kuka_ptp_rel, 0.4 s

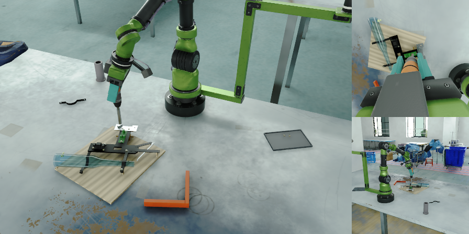R joints 5 -3 -7 120 -37 66 55, 312 -126 206, 9 -29 -95, -96 -27 0, 35. Camera 1054 430 787, -73 -33 -60, -41 91 0

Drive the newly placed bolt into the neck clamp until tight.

PTP_REL {A1 -4.37, A2 8.01, A3 4.45, A4 -6.35, A5 -0.74, A6 0.06, A7 6.54}
GRIP(25.2)
